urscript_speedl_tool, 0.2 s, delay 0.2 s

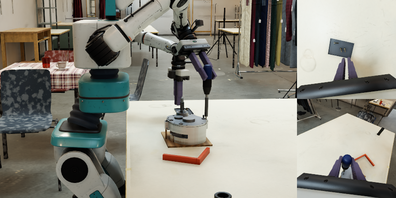R 228 263 1632, 38 71 -59, -84 0 -54, 34. L 141 460 2053, 0 100 0, 45 0 -89, 10. Base. Camera 519, 0 21 98, 100 1 0

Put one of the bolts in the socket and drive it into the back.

speedl(in_tool([-0.002, -0.006, -0.002, 0.01, 0.02, 0.01]), a=5) # right
rq_move(207) # right
speedl(in_tool([0.000, 0.000, 0.000, 0.00, 0.00, 0.00]), a=5) # left
rq_move(235) # left
set_base([0.000, 0.000, 0.00])
